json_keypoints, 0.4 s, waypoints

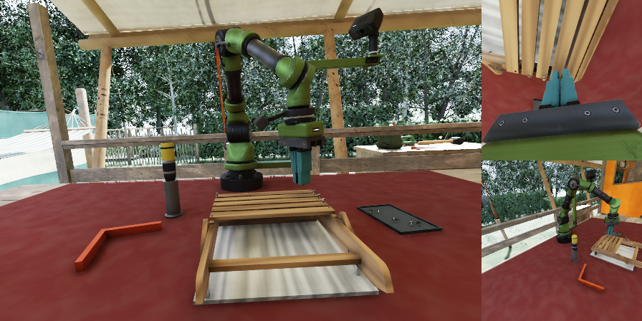R 372 152 119, -3 5 -100, -88 -48 0, 6. Camera 864 39 243, -99 -4 -16, -4 100 -5
{"arm": {"points": [375.3, 146.0, 238.7, 383.3, 158.2, 118.9, 360.4, 145.8, 119.0]}}

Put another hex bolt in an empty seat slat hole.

{"arm": {"points": [400.5, -15.2, 225.8, 397.7, 34.9, 116.3, 378.2, 30.1, 116.4]}}
